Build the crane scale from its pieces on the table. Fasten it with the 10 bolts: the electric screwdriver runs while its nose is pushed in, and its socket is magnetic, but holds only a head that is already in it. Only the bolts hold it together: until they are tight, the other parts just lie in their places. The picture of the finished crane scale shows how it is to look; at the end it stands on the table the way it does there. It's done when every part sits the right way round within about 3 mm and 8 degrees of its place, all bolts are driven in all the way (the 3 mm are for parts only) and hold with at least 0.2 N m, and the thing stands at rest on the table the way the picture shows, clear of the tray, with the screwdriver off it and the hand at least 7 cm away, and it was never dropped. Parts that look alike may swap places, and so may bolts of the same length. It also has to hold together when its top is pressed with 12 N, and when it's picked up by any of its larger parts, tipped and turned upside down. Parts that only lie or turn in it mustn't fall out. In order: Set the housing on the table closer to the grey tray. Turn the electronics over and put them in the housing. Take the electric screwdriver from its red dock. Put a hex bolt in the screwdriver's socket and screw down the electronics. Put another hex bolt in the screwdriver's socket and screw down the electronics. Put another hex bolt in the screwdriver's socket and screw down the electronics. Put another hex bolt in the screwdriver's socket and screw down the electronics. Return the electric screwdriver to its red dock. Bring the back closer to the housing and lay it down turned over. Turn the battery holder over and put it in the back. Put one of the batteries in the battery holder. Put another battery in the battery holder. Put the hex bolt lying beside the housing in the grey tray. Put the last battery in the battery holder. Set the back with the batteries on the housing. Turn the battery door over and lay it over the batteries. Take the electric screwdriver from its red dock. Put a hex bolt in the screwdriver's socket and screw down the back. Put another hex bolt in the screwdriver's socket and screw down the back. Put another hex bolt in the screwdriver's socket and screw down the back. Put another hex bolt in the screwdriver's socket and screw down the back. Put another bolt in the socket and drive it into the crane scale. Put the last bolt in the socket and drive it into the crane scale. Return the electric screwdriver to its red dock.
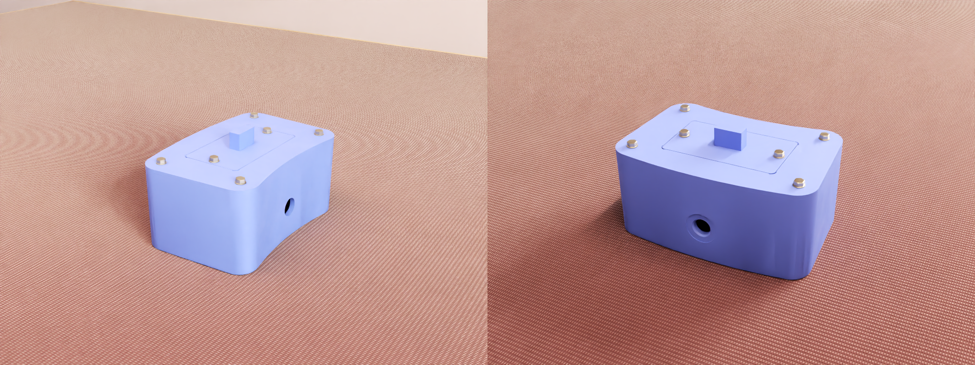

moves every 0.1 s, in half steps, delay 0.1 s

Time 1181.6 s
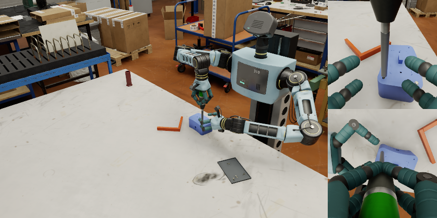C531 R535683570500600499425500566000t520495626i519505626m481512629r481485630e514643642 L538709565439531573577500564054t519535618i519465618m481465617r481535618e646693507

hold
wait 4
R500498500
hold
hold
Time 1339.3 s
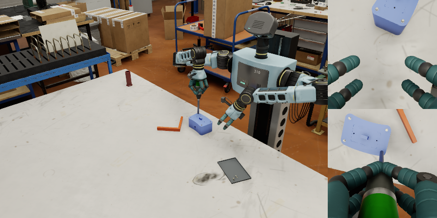C531 R534687605496599485424507564000t520495625i519505626m481510628r481485629e512666677 L561708553460587528558500581054t519535618i519465618m481465618r481535618e649642502

hold
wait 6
Re502524500
hold
hold
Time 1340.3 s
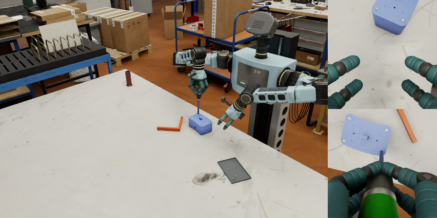C531 R534687605496599485424507564000t520495625i519505626m481510628r481485629e512666677 L561708553461587528558500581054t519535618i519465618m481465618r481535618e648641502

hold
R499526496
hold
hold
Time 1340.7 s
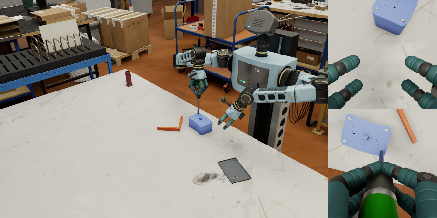C531 R534687605496599485424507564000t520495625i519505626m481510628r481485629e512667676 L561708554461587528558500581054t519535618i519465618m481465618r481535618e648640502

hold
hold
hold
hold
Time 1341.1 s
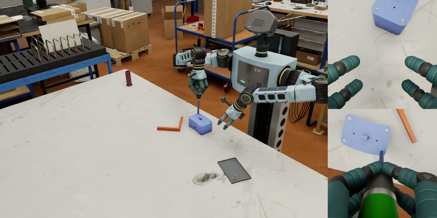C531 R534687605496599485424507564000t520495625i519505626m481510628r481485629e512668676 L561708554461587528558500581054t519535618i519465618m481465618r481535618e648640502

hold
hold
hold
hold
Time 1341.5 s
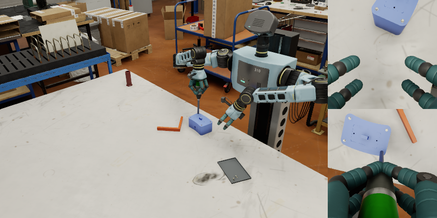C531 R534687605496599485424507564000t520495625i519505626m481510628r481485629e512668676 L561708554461587528558500581054t519535618i519465618m481465618r481535618e648640502

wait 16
Re502526498
R497520493
R496510487509502498500e495506473
R496500479517504497500e490484457
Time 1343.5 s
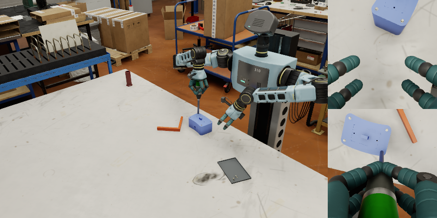C531 R534687605496599485424507564000t520495625i519505626m481510628r481485629e512669675 L561708554461587528558500581054t519535618i519465618m481465618r481535618e648640502

R495492475521504496500e488468447 Le500500500
R495488475521502496500e489462449
R497490483517502497500
R500492490e496474479
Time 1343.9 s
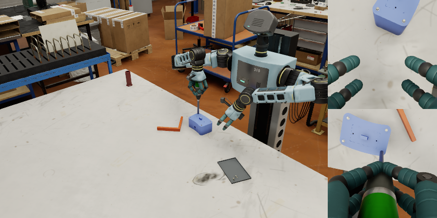C531 R533686601499600495424502565000t520495625i519505626m481510628r481485630e510665668 L561708553461587528558500581054t519535618i519465618m481465618r481535618e648640502

R501496496
R502496498502500500500
hold
hold
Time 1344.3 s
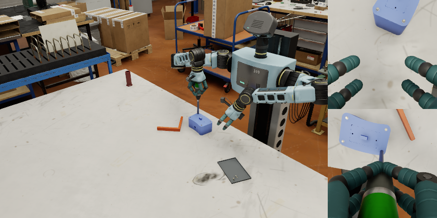C531 R533685600499600499425500566000t520495625i519506626m481510628r481485630e510662665 L561708553461587528558500581054t519535618i519465618m481465618r481535618e649641502

hold
R502498502
hold
hold
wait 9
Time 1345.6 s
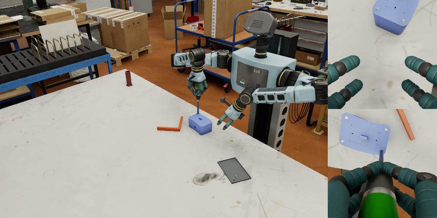C531 R533685600499600500425500566000t520495625i519506626m481510628r481485630e510662665 L561708553461587528558500581054t519535618i519465618m481465618r481535618e648641502

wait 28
R502496498502500500500 L503500494498498498500t500491492i500510492m500509492r500491492
R505494493507500503500 L505504474497496493500t500489491i500511491m500511491r500489491
R509494483515500505500e500472459 L508510447492494486500t500490493i500510492m500510493r500490492
R514494468527500509500e503440433 L513518413490492480500t500490497i500509496m500509496r500492496
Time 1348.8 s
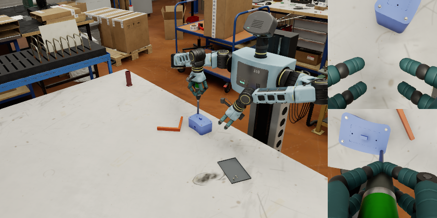C531 R533685600499600502425498566000t520495625i519506626m481510628r481485630e510662664 L561708551462588527557499582036t519526610i519473611m481473611r481527611e649641502

R519498455538500514500e511416411 L515522389487490475500t500488500i500510499m500510499r500490499
R522502449544500517500e523406394 L516526375485488473500t500489500i500512500m500512500r500488500
R522504447546500517500e536410389 L517526369483486470500t500499499i500504498m500504498r500496498
R522508451544500517500e545420393 L515526370481486470500t500497497i500507496m500507496r500493496
